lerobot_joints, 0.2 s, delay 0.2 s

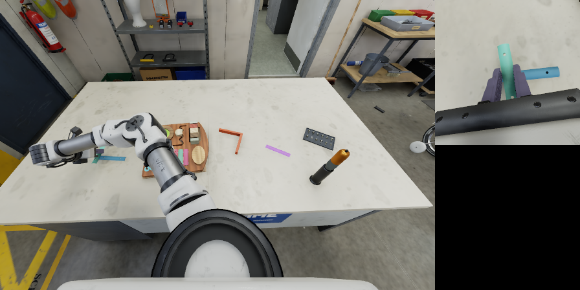R joints -28 88 -106 69 -124 81 103, 677 548 60, 62 1 -79, 3 -100 1, 21. Torso joints 633. Base. Head 0 52. Camera 245 0 658, 62 0 -79, 0 -100 0
{"j1.pos": -27.6, "j2.pos": 87.8, "j3.pos": -105.9, "j4.pos": 69.0, "j5.pos": -124.4, "j6.pos": 80.8, "j7.pos": 103.2, "grip.pos": 19, "t1.pos": 633.4, "forward.pos": 0.0, "left.pos": 0.0, "turn_left.pos": 0.0, "pan.pos": 0.0, "tilt.pos": 52.0}

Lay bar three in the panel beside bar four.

{"j1.pos": -15.8, "j2.pos": 91.1, "j3.pos": -107.3, "j4.pos": 88.1, "j5.pos": -125.0, "j6.pos": 84.9, "j7.pos": 106.3, "grip.pos": 15, "t1.pos": 633.5, "forward.pos": 0.0, "left.pos": 0.0, "turn_left.pos": 0.0, "pan.pos": -0.1, "tilt.pos": 52.0}
